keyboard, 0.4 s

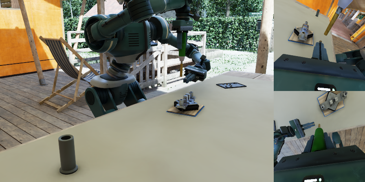R 216 110 1215, 0 100 -1, -67 0 -74, 31. L 250 285 1240, -63 24 -74, -78 -16 61, 3. Base. Camera 379, 0 26 96, 100 1 0

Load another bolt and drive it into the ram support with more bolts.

R> x31 L> a12 r1 s7 k6 e2 l4 x2
